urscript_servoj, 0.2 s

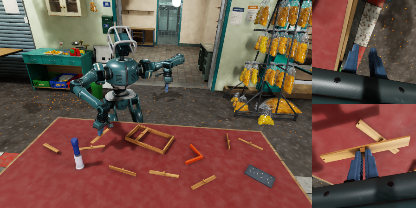R joints 94 37 -106 67 -85 93 -11, 535 -315 867, -20 -17 -97, 64 -77 0, 7. L joints 127 56 -111 112 -68 93 -61, 400 250 1037, 0 1 -100, -92 40 0, 21. Torso joints 339. Base. Camera 1588 -427 1625, -79 39 -47, 43 90 3
servoj([1.6354, 0.6538, -1.8522, 1.1722, -1.4816, 1.6253, -0.1965]) # right
rq_move(239) # right
servoj([2.2213, 0.9813, -1.9292, 1.9572, -1.1815, 1.6233, -1.0646]) # left
rq_move(207) # left
set_torso([0.339])
set_base([0.000, 0.000, 0.0000])

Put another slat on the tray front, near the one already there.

servoj([1.6347, 0.6555, -1.8477, 1.1829, -1.4805, 1.6213, -0.2235]) # right
rq_move(255) # right
set_base([0.000, 0.000, 0.0002])
